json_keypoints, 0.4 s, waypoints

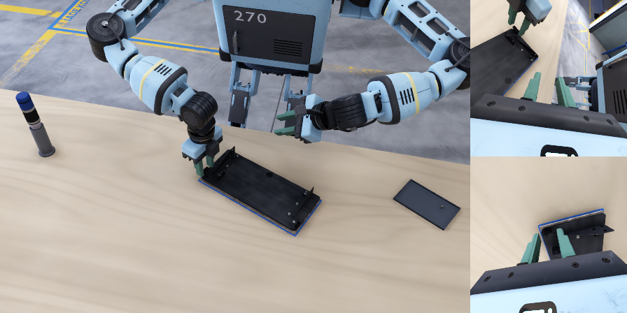R 469 -97 47, -2 2 -100, -91 41 3, 33. L 381 91 166, -27 -76 -60, -90 -3 44, 31. Base. Camera 1260 165 959, -67 -15 -72, -22 97 1
{"right": {"points": [471.2, -99.8, 166.9, 493.1, -108.3, 46.3, 444.8, -86.2, 47.7]}, "left": {"points": [412.8, 182.0, 237.6, 357.9, 90.2, 177.5, 403.9, 91.9, 154.8]}, "base": [0.0, 0.0, 0.000]}

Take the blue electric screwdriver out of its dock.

{"right": {"points": [471.1, -109.0, 202.4, 506.5, -122.6, 81.4, 431.0, -90.5, 83.5]}, "left": {"points": [420.7, 243.1, 229.8, 369.1, 161.3, 155.5, 405.9, 169.2, 133.9]}}
